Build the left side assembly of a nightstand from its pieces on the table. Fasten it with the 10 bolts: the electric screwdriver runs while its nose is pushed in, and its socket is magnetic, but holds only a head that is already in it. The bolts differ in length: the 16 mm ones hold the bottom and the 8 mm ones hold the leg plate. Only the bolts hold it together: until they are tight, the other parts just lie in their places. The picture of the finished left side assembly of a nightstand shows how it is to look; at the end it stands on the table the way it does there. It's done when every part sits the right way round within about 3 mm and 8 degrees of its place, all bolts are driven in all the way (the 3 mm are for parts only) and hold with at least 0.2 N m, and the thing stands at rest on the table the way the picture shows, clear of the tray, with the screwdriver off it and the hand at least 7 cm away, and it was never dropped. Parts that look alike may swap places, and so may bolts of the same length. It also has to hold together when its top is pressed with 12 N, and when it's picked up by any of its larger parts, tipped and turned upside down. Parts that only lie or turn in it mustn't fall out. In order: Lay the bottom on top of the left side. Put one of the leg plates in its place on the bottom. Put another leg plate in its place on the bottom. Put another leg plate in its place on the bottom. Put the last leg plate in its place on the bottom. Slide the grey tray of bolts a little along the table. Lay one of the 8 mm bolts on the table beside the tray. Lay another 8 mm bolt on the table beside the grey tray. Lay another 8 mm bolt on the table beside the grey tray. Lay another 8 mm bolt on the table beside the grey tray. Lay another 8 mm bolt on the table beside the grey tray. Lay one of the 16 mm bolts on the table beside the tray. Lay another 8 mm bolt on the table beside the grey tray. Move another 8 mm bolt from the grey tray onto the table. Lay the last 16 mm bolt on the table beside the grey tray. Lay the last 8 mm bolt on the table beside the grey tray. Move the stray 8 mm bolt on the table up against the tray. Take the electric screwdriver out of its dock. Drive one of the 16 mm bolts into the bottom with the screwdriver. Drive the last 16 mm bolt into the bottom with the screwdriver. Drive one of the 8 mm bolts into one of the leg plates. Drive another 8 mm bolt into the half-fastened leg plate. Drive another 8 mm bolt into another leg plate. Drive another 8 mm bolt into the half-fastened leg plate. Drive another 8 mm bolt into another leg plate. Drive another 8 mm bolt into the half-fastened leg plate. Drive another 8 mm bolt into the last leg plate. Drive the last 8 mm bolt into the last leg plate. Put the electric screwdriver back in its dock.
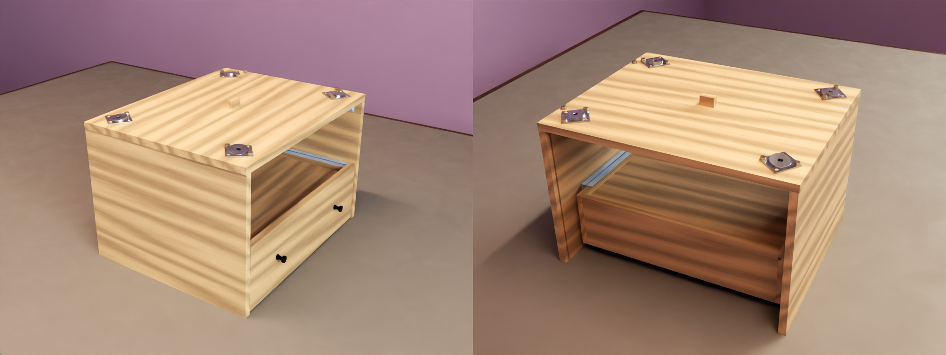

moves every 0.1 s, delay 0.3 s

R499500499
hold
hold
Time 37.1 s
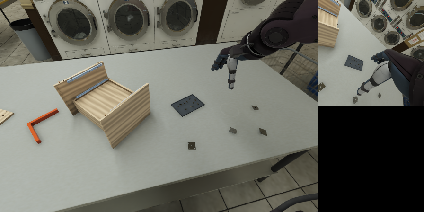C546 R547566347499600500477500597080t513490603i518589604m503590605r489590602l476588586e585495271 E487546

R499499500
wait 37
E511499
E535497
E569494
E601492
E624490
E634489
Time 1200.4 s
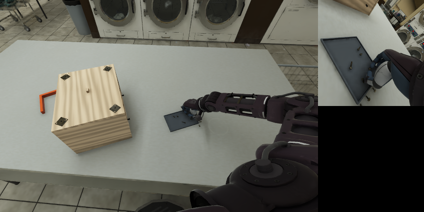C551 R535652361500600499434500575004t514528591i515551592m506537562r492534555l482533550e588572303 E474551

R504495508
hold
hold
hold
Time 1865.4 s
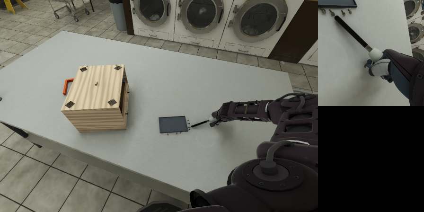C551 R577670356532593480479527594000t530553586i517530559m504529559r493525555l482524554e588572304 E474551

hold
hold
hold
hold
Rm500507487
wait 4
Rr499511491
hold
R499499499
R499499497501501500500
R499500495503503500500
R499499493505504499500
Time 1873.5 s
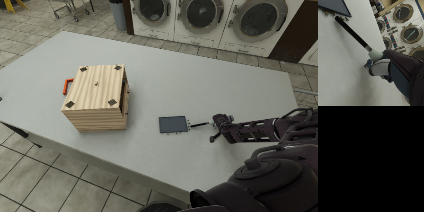C551 R576669356529593523478483596000t530553586i517530559m505528559r493526555l482524554e593575296 E474551

hold
Ri501509487
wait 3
Rr498510490l500509484
hold
Rm500509490
hold
hold
R499499500
R498499503500497501500
R498498506500495501500
R497499507500496500500
R496501506
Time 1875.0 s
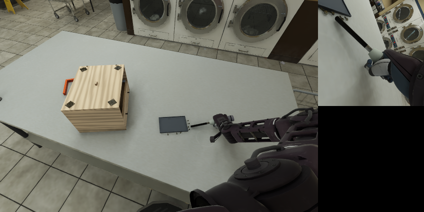C551 R576669356529593524477483596000t530553586i517530559m505529559r492525555l482524554e593575296 E474551

R495501505r499510489
R495500503
R494500501l500509484
R494499499r499510490
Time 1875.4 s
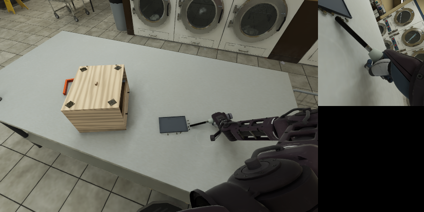C551 R575670359527593525473483595000t530553586i517530559m505529559r492525555l482524554e592576296 E474551

R495499498
R496499498
R497499497
R499499497
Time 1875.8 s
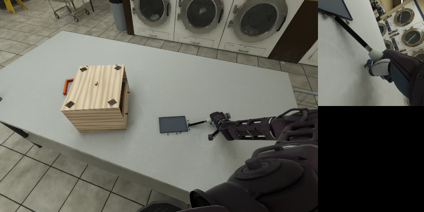C551 R573670360527593525473483595000t530553586i517530559m505529559r492525555l482524554e591577297 E474551

R501498497
R501498496i500509487m499509490
R501499497
R501499498
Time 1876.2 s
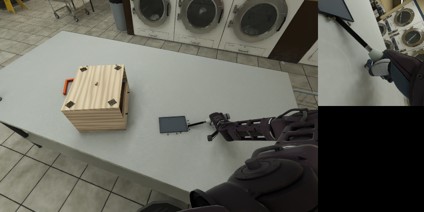C551 R572670359527593525473483595000t530553586i517530559m505529559r493525555l482524554e591577297 E474551

R503499500
R505498500
R506498499i501509487m500508488
R506498497
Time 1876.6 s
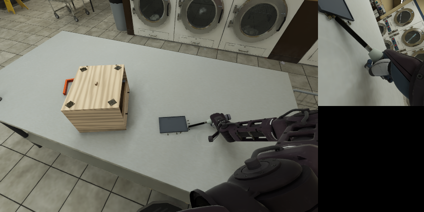C551 R573670358527593525473483595000t529553586i516530559m504529560r493525555l482524554e592577296 E474551

R504498495
R501498493
hold
R499499497
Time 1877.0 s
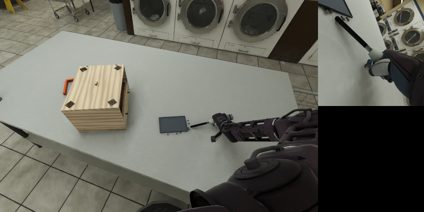C551 R576670358527593525473483595000t529553586i516530559m504529560r493525555l482524554e592576296 E474551

Rm501507488
Ri502509487
hold
Rm500507487
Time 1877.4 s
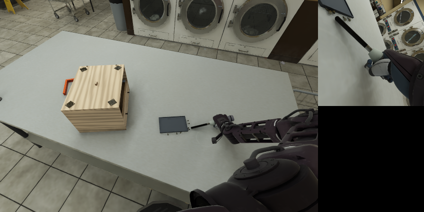C551 R576670356527593525473483595000t529553586i516530559m504529560r493525555l482524554e593576295 E474551

Rl501509485
hold
hold
Rl500509485
Ri501509487
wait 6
Rl499509485
hold
hold
hold
hold
Rl500509486
Ri500509487r499510491
Rm499507487
hold
hold
Rm500507486
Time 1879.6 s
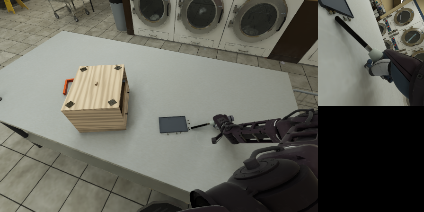C551 R576670356527593525473483595000t530553586i516530559m505529560r493525555l482524554e593576295 E474551

Ri501509487
hold
Rl500509485
Rm500508488
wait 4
Ri502509487m500509489
hold
Rr498510490
hold
hold
Rr499510490
Rm500509489
Ri501509487
hold
R499497500
R499493500m500509490
R499492500
R499495499
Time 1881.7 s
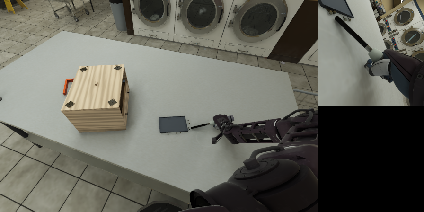C551 R576670356527593525473483595000t530553586i517530559m505528559r492525555l482525554e593576295 E474551

hold
hold
hold
hold
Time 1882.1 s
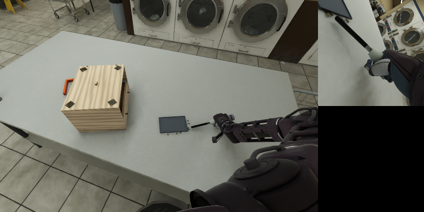C551 R576668356527593525473483595000t530553586i517530559m505529559r492525555l482525554e594574295 E474551

hold
hold
R499498500
Rm499509490
hold
Rl499508485
hold
hold
Rm500508488r499510489
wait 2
Rl500509484
Rr499510490
hold
Rm501508488
R499497499499500500500
R500492500497501500500m500507487l500509485
R502489501492503499500i500509487
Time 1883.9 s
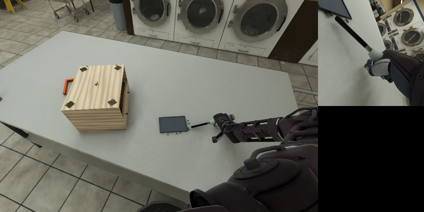C551 R576668356527593525473483595000t530553586i517530559m504529560r493525555l482524554e594574295 E474551

R505491502484507499500
R506494503477510499500
R506495504475511499500i501509487
R504496503475511499500
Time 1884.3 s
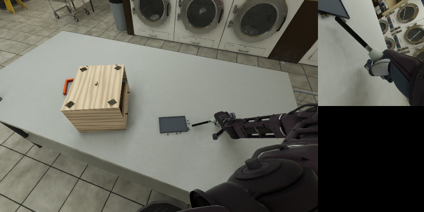C551 R577666356529594516476491597000t530553586i516530559m505529560r493525555l482524554e594571296 E474551

R501499501479509500500l501509485
R497503500485506500500
R493507500492503500500e488507511
R490508499
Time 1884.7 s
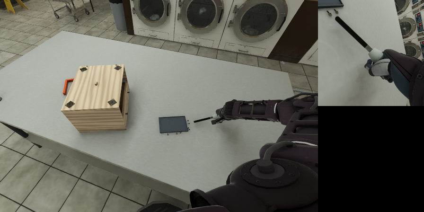C551 R580665356530593479491525596000t529553586i516530559m505528558r493525555l482524554e591569301 E474551

R492505500
Rl500509485
Rm500509489
hold
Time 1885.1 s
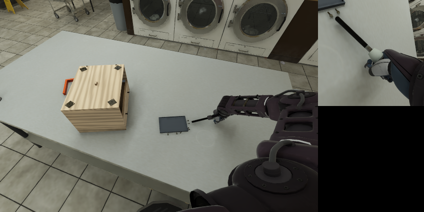C551 R577667356529590468495535594000t529553586i516530559m505528558r493525555l482524554e587571305 E474551

hold
Ri502509487m500509490r499510491
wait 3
Ri501509487
Rl499509485
hold
R499498499501500500500
hold
hold
Rr498510490
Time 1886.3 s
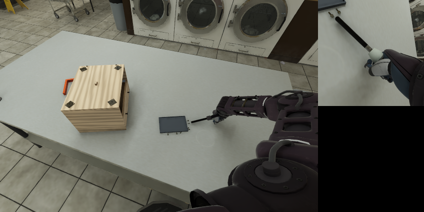C551 R577668356529590468495535594000t530553586i517530559m505528559r493525555l482524554e586572305 E474551

hold
hold
Rm499509490
hold
Rl500509485
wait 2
R500499499501500500500
R500501499507499500500r499510490
R499503500512498500500m500509491
R498503499513497501500
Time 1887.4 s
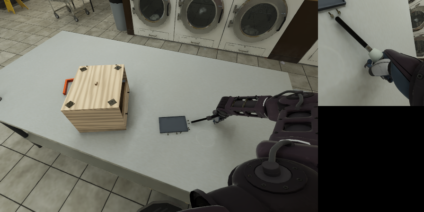C551 R577668356529590469495534594000t530553586i517530559m504528559r492525555l482524554e586571305 E474551

R498503499510498501500
R499503499506499501500
R499502499
R499502499
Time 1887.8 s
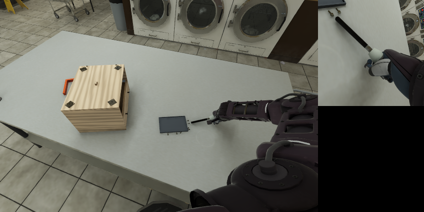C551 R577669357529594481492522597000t530553586i517530559m504529559r492525555l482524554e588572303 E474551

R499498499
hold
R499498500m500509490
hold
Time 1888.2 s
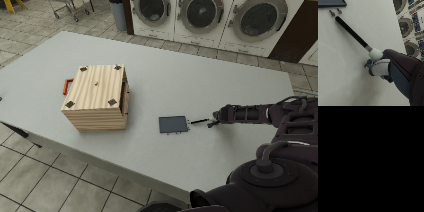C551 R577671357528595486491516598000t530553586i517530559m504529559r492525555l482524554e589573302 E474551

hold
Rl501509486
hold
Rr499510490
hold
Rl500509486
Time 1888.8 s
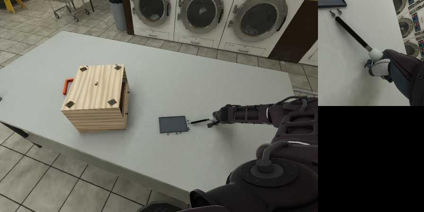C551 R577670357528595486491517598000t530553586i517530559m505529559r493525555l482525554e589573302 E474551

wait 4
R499499500502499499500
R498498500505498499500
R497498500507498499500
R497499499l499509486
R496500499502499500500
hold
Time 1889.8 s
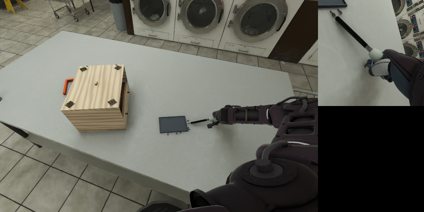C551 R577670357529595490490514599000t530553586i517530559m505529559r493525555l482525554e589573302 E474551

R497499499
R497499499
R497499499
R497499499
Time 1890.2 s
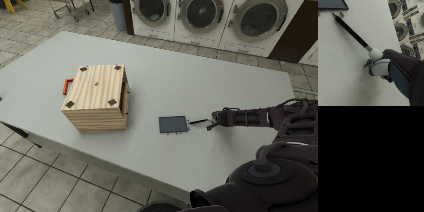C551 R576670358529596494489509599000t530553586i517530559m505529559r493525555l482524554e589573301 E474551

R497499499
R497499500
R497499500
hold
